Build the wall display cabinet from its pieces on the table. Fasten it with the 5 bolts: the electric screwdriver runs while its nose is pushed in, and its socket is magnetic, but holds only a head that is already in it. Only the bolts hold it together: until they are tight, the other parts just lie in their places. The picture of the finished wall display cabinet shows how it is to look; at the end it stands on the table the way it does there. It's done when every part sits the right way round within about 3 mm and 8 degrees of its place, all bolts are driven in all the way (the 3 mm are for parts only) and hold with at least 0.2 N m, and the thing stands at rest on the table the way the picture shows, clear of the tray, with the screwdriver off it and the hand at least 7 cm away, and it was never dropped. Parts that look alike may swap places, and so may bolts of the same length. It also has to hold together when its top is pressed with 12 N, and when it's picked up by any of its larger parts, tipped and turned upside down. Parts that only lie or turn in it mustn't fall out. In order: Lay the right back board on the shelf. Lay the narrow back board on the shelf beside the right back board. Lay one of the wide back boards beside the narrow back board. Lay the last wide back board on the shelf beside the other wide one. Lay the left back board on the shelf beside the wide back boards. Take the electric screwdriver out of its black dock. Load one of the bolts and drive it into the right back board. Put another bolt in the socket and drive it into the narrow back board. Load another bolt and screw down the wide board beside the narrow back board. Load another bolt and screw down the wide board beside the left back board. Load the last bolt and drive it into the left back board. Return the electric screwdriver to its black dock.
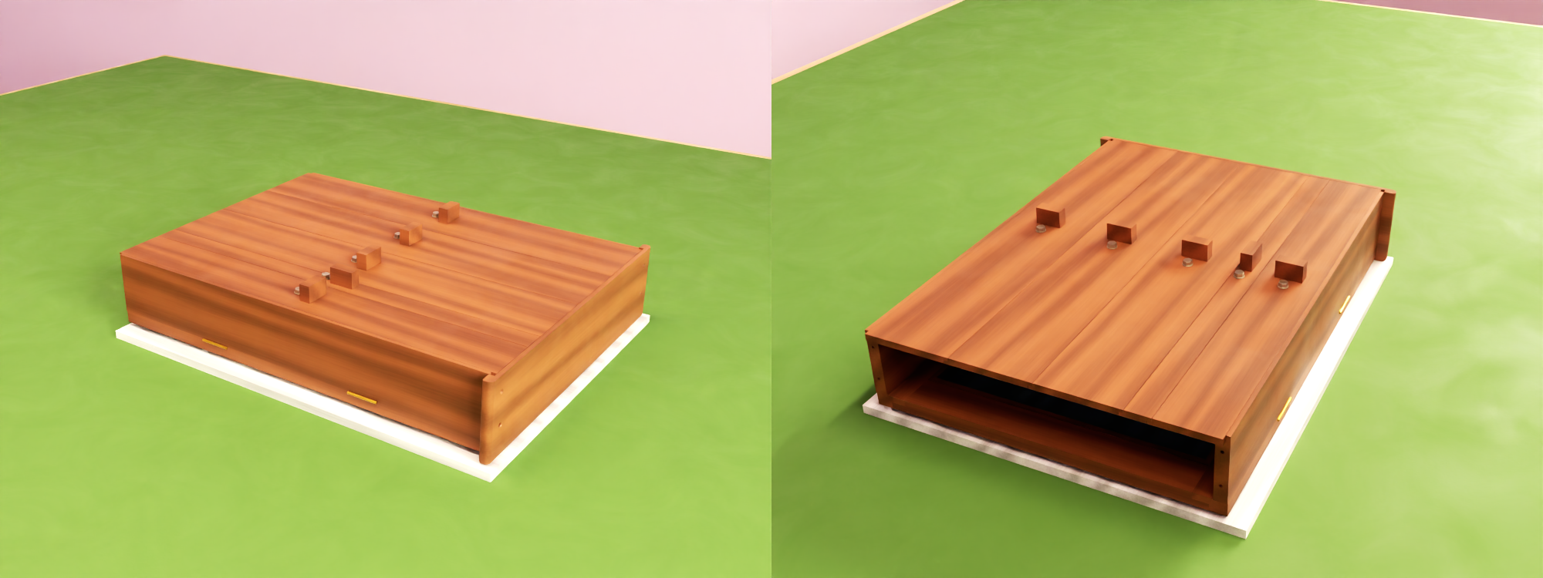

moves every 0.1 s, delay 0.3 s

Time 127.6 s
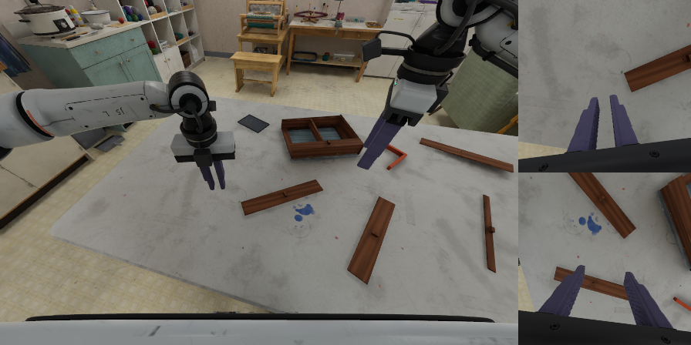C550 R562574323499600501550500587065e617533279 L468604323501600499600499508019e400535293 E500550

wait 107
R502501500500501500503
R505502499500504499500
R511504499499509498497e505493493
R518507498498516498500e509488489
R525510497498522497493e511491486
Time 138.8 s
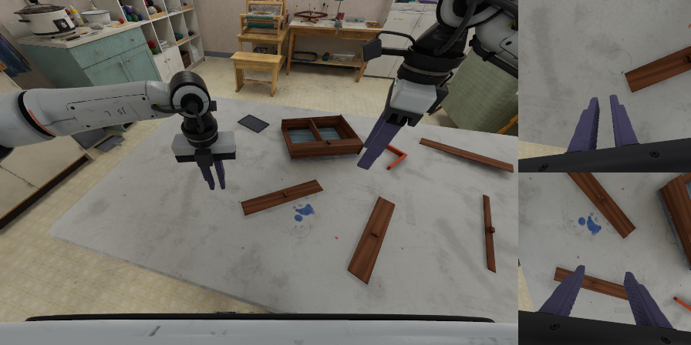C550 R563574323499600501551500586065e617533279 L468604323500600499600500509019e401535293 E500550

R532514496498527495500
R539516495498532494500
R543516495498535493500
R544518493499536492497
R543518493500534492500
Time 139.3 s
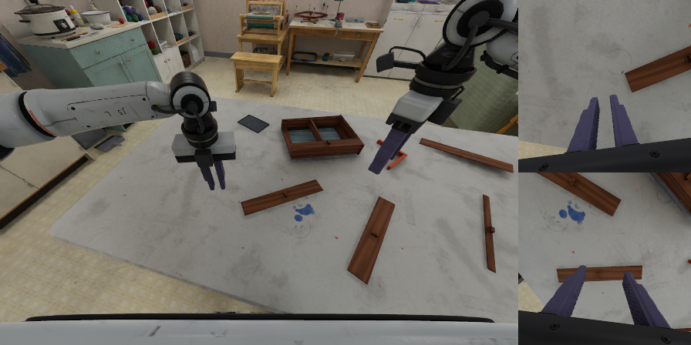C550 R576579322505600497580498560061e621530273 L468604323500600499600500509019e401535293 E500550

R542517495500533491500
R541517496501533491500
R540517495502533490497
R541517493503532490507
R541517493503532489500e505501489
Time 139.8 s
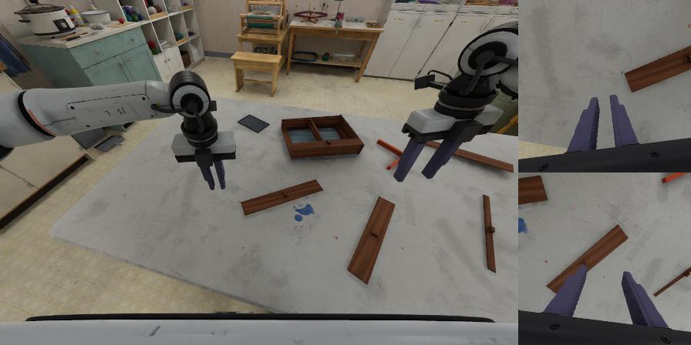C550 R599589319515598489599485499058e627534265 L468604323500600499600500509019e401535293 E500550

R541516495503532489500
R540515496504531488497
R540517494505531488500
R540517494506531488496
R541517495506531487506
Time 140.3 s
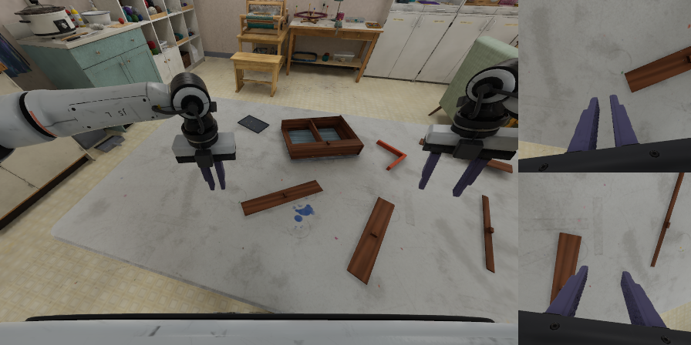C550 R621599316525595481575469442055e630536259 L468605323500600499600500509019e401536293 E500550

R541517495506531486508
R540516496507530486500
R541516496508530485507
R543516496509531484500
R543516496510530483500
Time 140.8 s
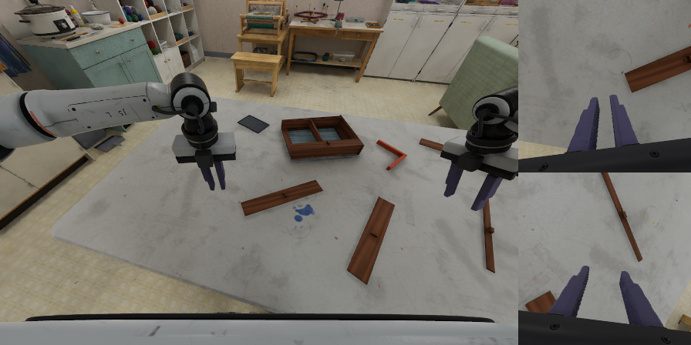C550 R643608313534590473520465408051e631539257 L468605323500600499600500509019e401536293 E500550

R541515496510529484500
R537514495509525485500
R530512495508521487500
R523509497507516490500
R515506498505510493503
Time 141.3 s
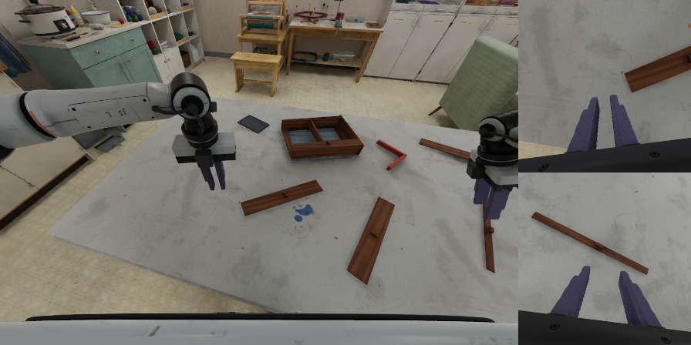C550 R666617311542584466459484410048e629543260 L468605323500600499600500509019e401536293 E500550

R509503499503505496500
hold
R500500501500500500496
hold
hold
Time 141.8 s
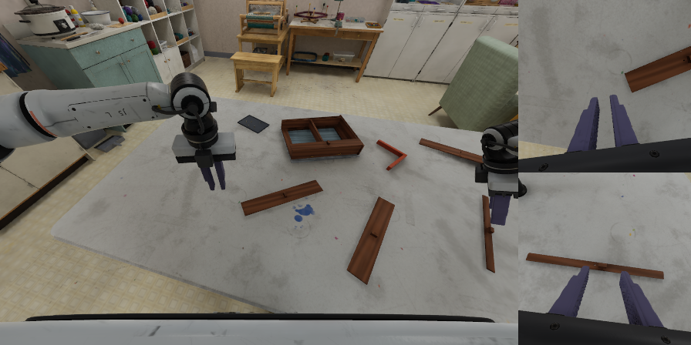C550 R676621310546581464439499421051e628546263 L468605323500600499600500509019e401536293 E500550

R500500500500500500506
hold
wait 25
R501503499500500500493
R504507497
R508513495500500500487
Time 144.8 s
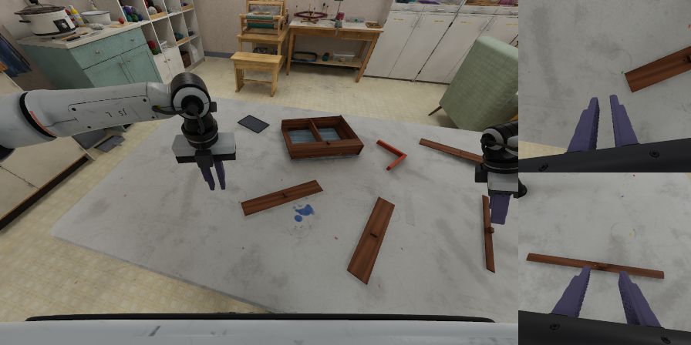C550 R676621310546581464439499421047e628546263 L468605323500600499600500509019e401536293 E500550

R512520492
R514524490
R515522490500499499500
R512518492
R508513494
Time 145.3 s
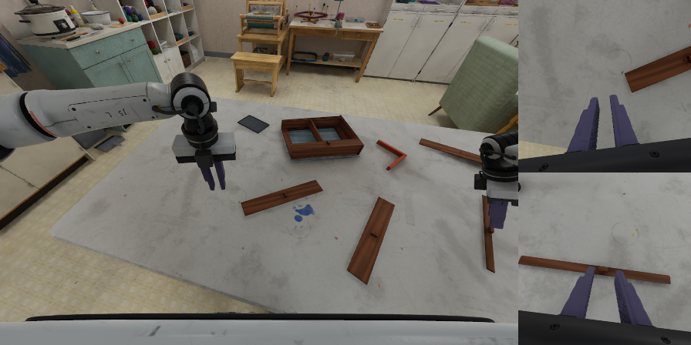C550 R680628307545581464439499421034e627548263 L468605323500600499600500509019e401536293 E500550

R505509497
R503506498
R502503499
hold
hold
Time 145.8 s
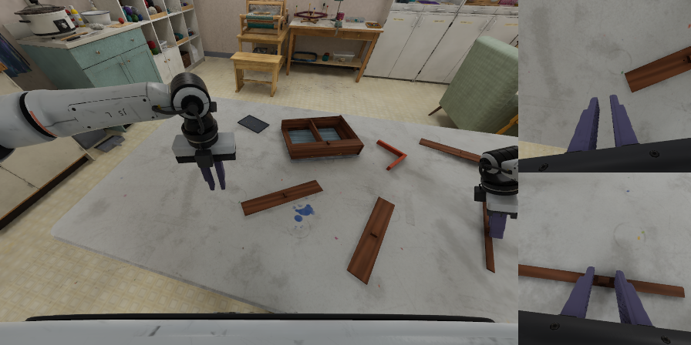C550 R685636304546581464439499421034e626552263 L468605323500600499600500509019e401536293 E500550

R500500500500500500466
hold
hold
hold
hold
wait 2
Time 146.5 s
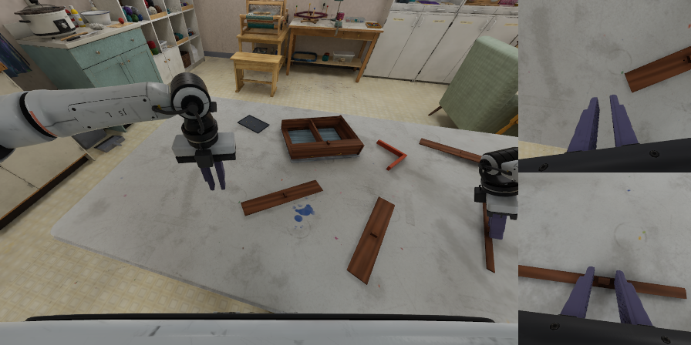C550 R685636304546581464439500420025e626552263 L468605323500600499600500509019e401536293 E500550

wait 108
R500498500
R500494500
R498488501500499501500
R496483504500498502500e505488496
R492477508499495504500
R486472514499491506500
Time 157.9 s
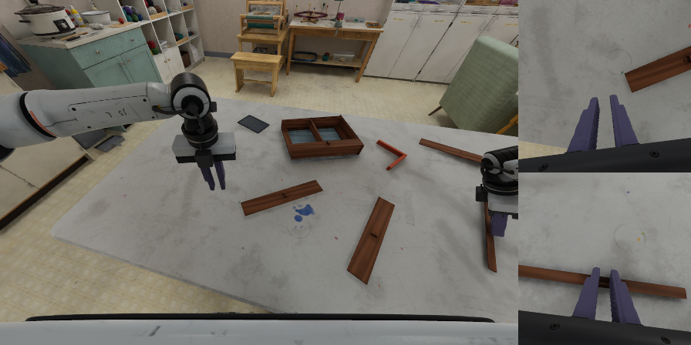C550 R685634303546581464440499420017e627552263 L468605323500600499600500509019e401536293 E500550

R479469519500486508500
R474468523500483510500
R470467527500480511500
R468467529500478512500
R467470530500477511500
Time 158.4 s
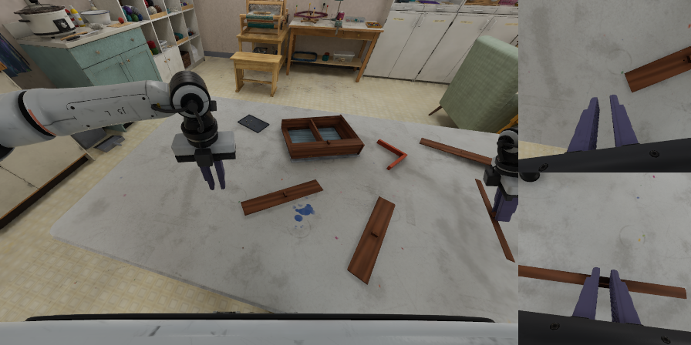C550 R677619311543586472455494411017e630544259 L468604323500600499600500509019e401535293 E500550

R466475530501477509500
R463482531502478508500
R462488532502478508500
R461494536503477507500
R460498539504477506500
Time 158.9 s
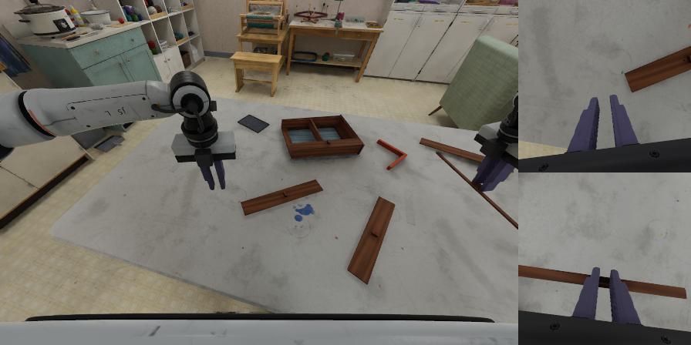C550 R659603326534593489498489401017e631538258 L468604323500600499600500509019e401535293 E500550

R460500538504477505500
R460501537504477504500e491498516
R460500537505477503500
R460499537505477503500
R459500535506477502500
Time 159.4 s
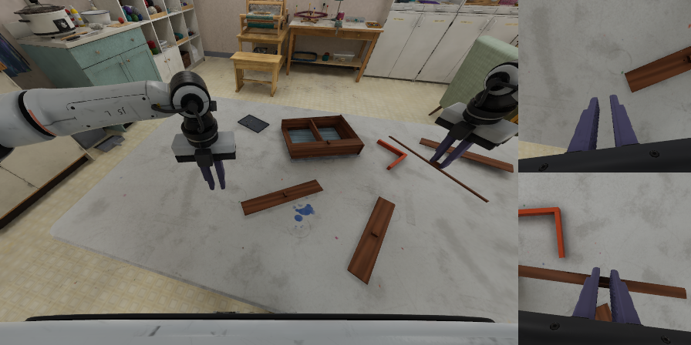C550 R637601346524597507541497409017e627538265 L468604323500600499600500509019e401535293 E500550

R459500535507477501500
R459500535507477500500
R459500536507477499500
R459501537508477498500
R459503537508477498500
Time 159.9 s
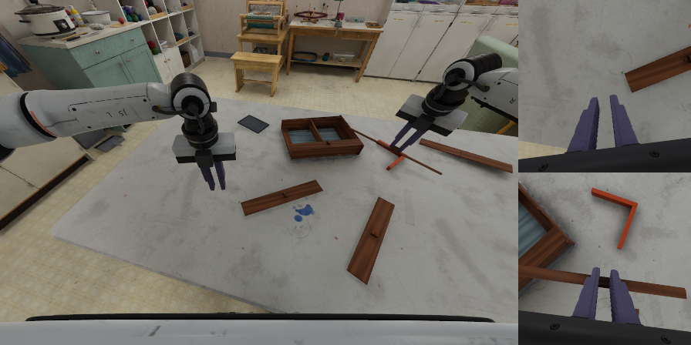C550 R615602365514596525576506435017e621539274 L468605323500600499600500509019e401536294 E500550

R459506538509477497500
R458510539510477496500
R460513537510478495500
R463515534510480495500
R468517528510483495500
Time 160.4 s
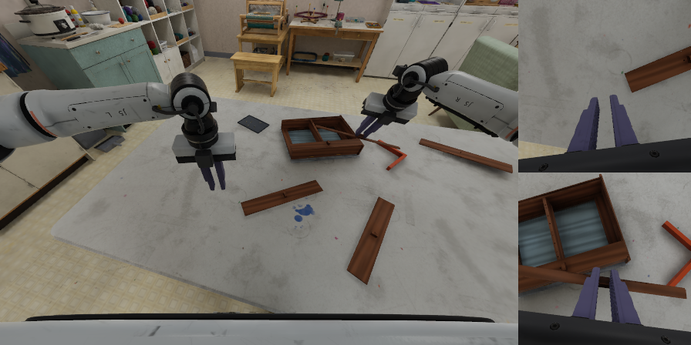C550 R592604385503590543596509475017e611542284 L468605323500600499600500509019e401536294 E500550

R475517522508486495500
R483517515506490496500
R489515510504494498500
R494511505
R498506501
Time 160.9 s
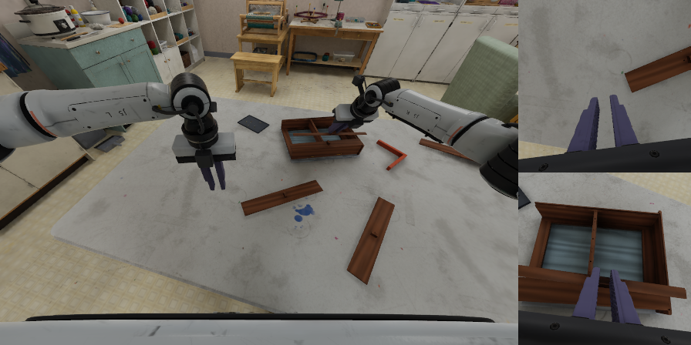C550 R574612400494583556600501509017e600548292 L468605323500600499600500509019e401536293 E500550

R499503499
hold
R500500500
hold
hold
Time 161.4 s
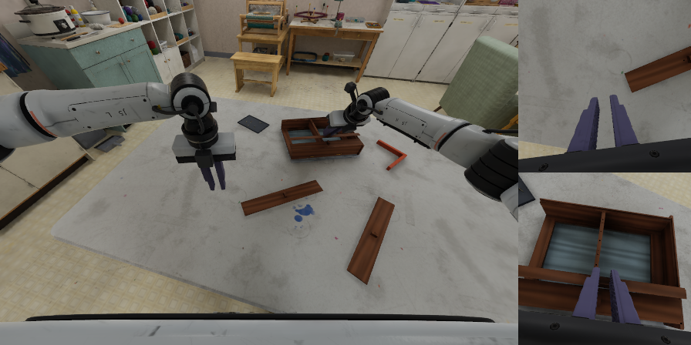C550 R572617402493581558599500512017e597551293 L468605323500600499600500509019e401536293 E500550

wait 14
R500501500
R500503500501499500500
R499506500
R499508500
R499508500
R499506500501499500500
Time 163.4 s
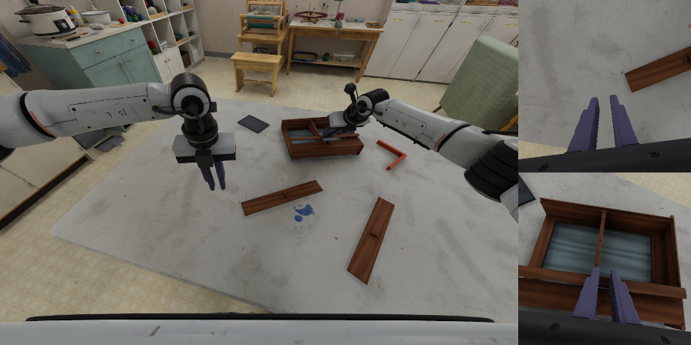C550 R572618402493581558599500513017e597552293 L468605323500600499600500509019e401536293 E500550

R500504500
R501503500500500500500
R501502499
R501501498
R502501498
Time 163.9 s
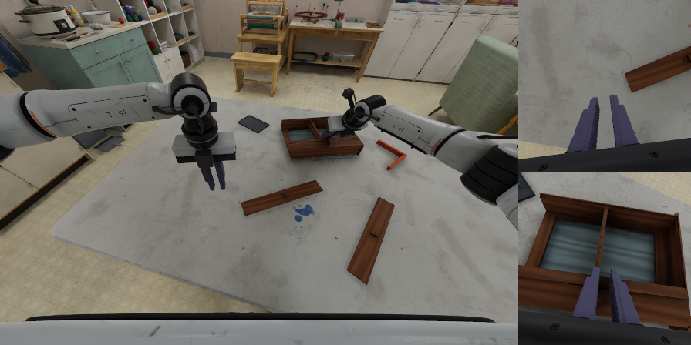C550 R572621402492581559599499514017e597554292 L468605323500600499600500509019e401536294 E500550

hold
hold
R500501500
hold
hold
hold
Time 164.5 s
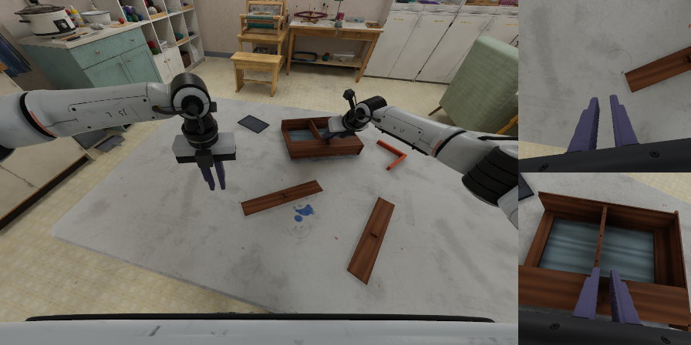C550 R572621402492580559599500513017e597554292 L468605323500600499600500509019e401536293 E500550

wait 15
R500501500500500500515
R500501500500500500512
hold
hold
hold
hold
hold
hold
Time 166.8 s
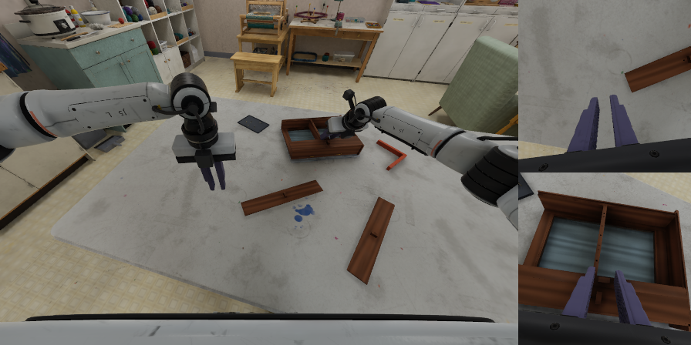C550 R572622402492581559599500513029e597554292 L468605323500600499600500509019e401536294 E500550

R500499500
R499498500
R500494500
R501486500
R501481500
R500482501
R500487501e501490502
hold
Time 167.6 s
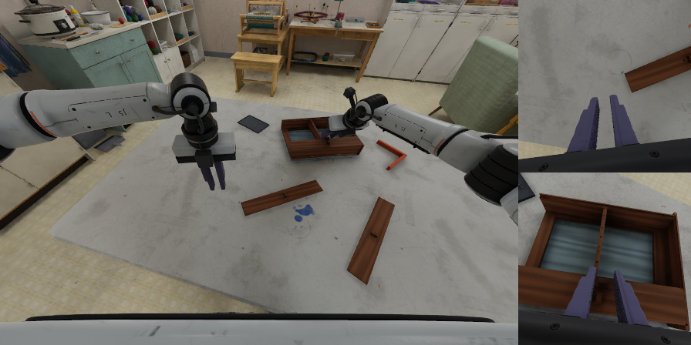C550 R572619402492581559599500513029e598553292 L468605323500600499600500509019e401536293 E500550

R500498500
hold
hold
hold
hold
hold
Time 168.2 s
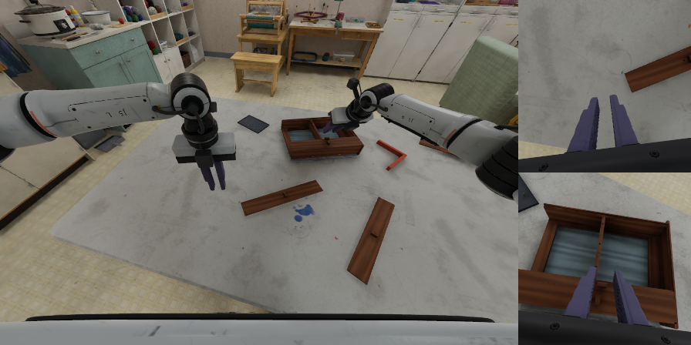C550 R572613402492581559599500513029e599549292 L468605323500600499600500509019e401536293 E500550

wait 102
R500500499499500499504
R500501495498499498500
R501501488497498497503
R503502477494497494500
R503502467490495491500
R503501459487493489500
R505501453486492488500
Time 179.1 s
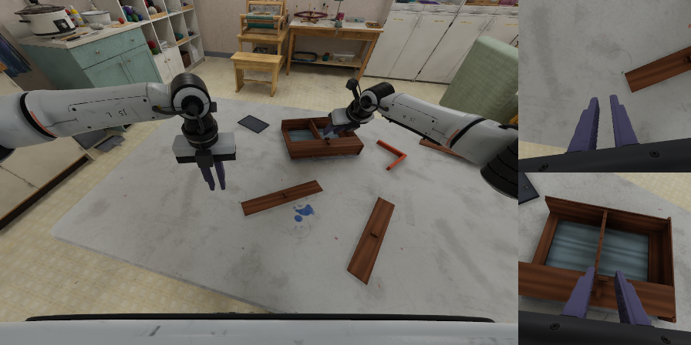C550 R573613398494583556599496515033e600548292 L468605323500600499600500509019e401536293 E500550

R506502450484492488500
R506502448483491488503
R506502445481490488500
R506501443480490488504
R506501445481491489500
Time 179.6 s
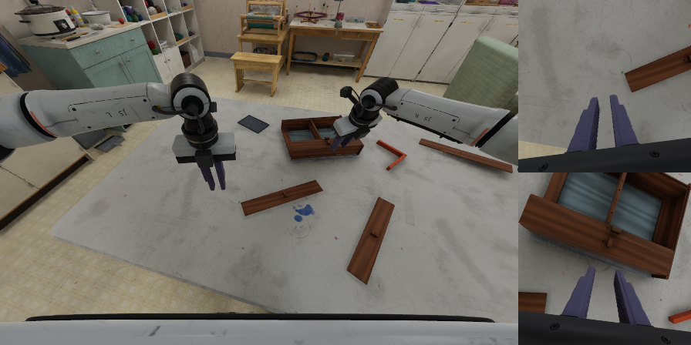C550 R575614374507594534593481531032e607543288 L468605323500600499600500509019e401536294 E500550

R504501446481491490500
R504502444479490491500e500494501
R505502444479490491500
R506502447479491492500
R506504450480492493500
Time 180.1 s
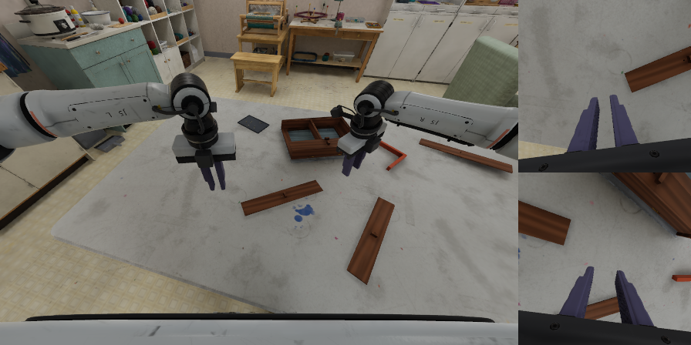C550 R578614345524597505581478555036e610540286 L468604323500600499600500509019e401535293 E500550

R506509453481492494500
R505511457482493495500e495500504
R503510463484494496500e493492506
R502508471488496497500e492491506
R502506482492498498500 Le500503500
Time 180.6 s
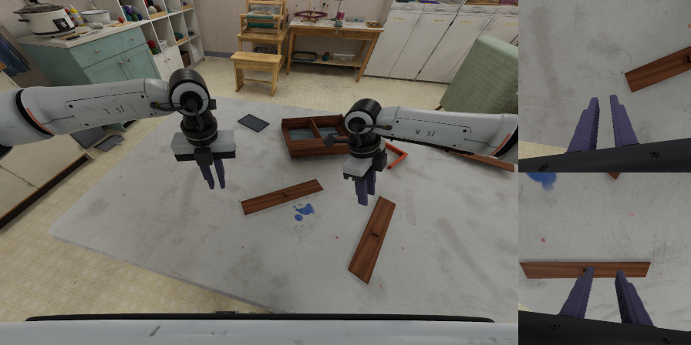C550 R582616318538589476567490573036e610539286 L468603323500600499600500509019e401535293 E500550

R501503490495499499500e498500502
hold
hold
hold
hold
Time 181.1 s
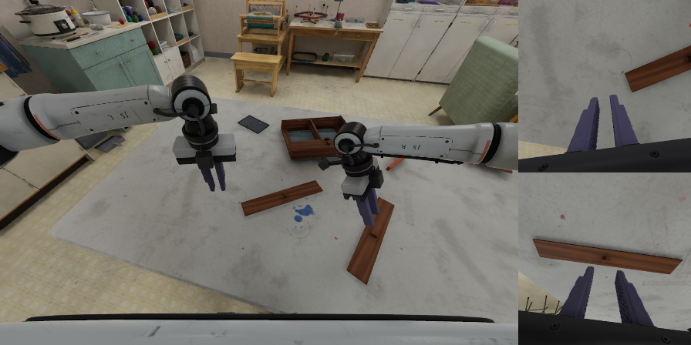C550 R583620306544582464563500578036e607538288 L468605323500600499600500509019e401536293 E500550

R500501500
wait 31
R501501499500500500494
R503505497
R507512494500500500488
R510520490
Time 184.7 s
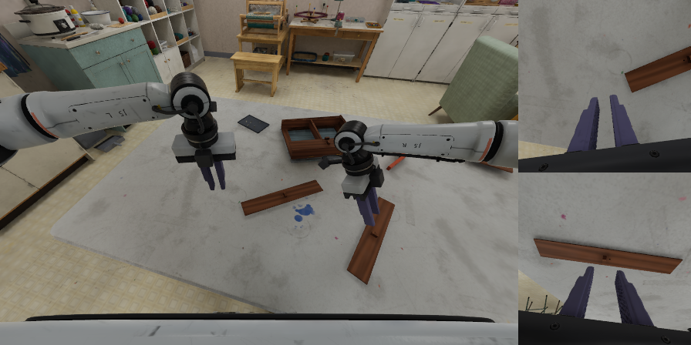C550 R583620306544582464563500578036e607538288 L468604323500600499600500509019e401537293 E500550

R512524488500499500500
R512522489
R511518491
R508514493
R505511495
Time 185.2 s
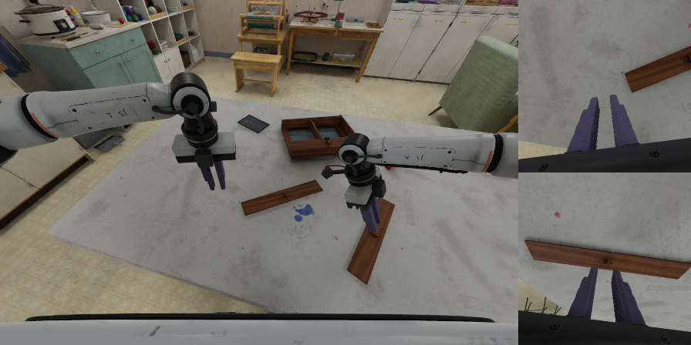C550 R587628302544582464563500578024e610541285 L468604323500600499600500509019e401537293 E500550

R503506496
R503503498
hold
R500501500
R500500500500500500476
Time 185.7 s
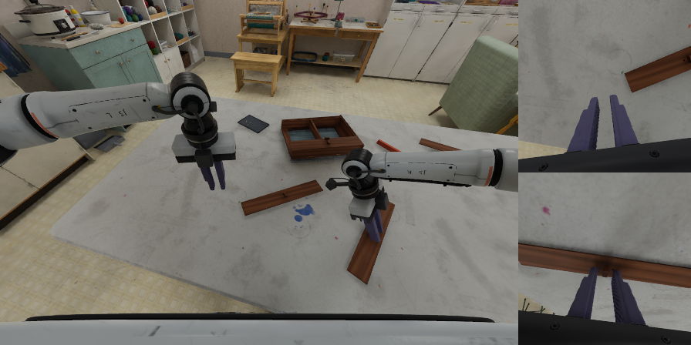C550 R591635299544582464562500578024e612544283 L468604323500600499600500509019e401537293 E500550

R500500500
hold
hold
hold
hold
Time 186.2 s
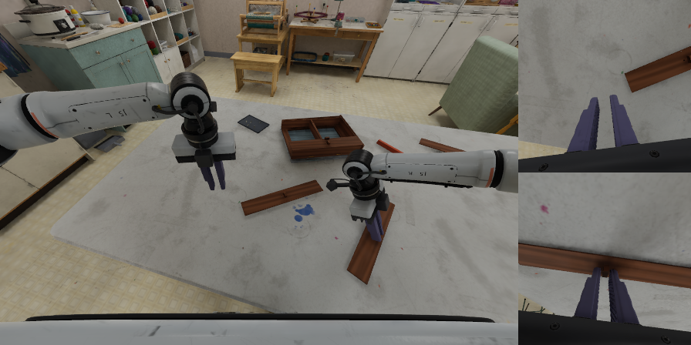C550 R591635299544582465562500578007e612544283 L468604323500600499600500509019e401537293 E500550

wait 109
R500497500
R499494500
R499489501501500502500
R498483504503500504500
R497475508506500508500
R495468512509500512500
R492461519514501517500
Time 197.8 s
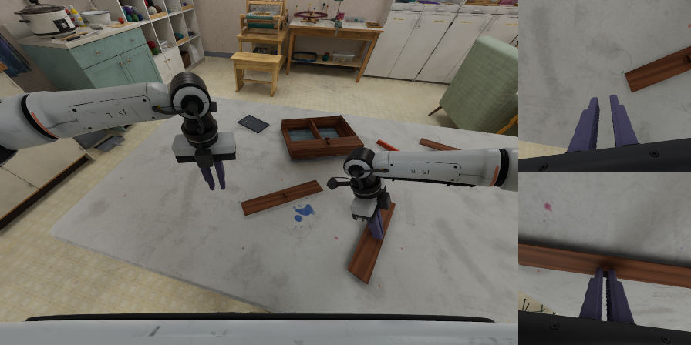C550 R591633299543583465562500578007e613543282 L468604323500600499600500509019e401536293 E500550

R489458524517501521500
R490463522516500520500
R492471519513500517500
R494480514509500512500
R496488508506500507500
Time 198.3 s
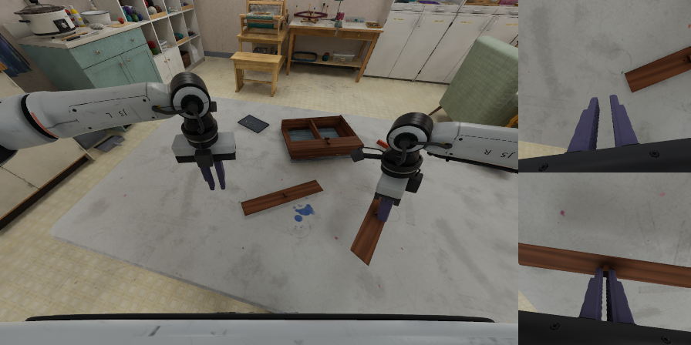C550 R587615307519597485563500578007e626534267 L468604323500600499600500509019e401537293 E500550

R498494504
R500498501501500501500
hold
hold
hold
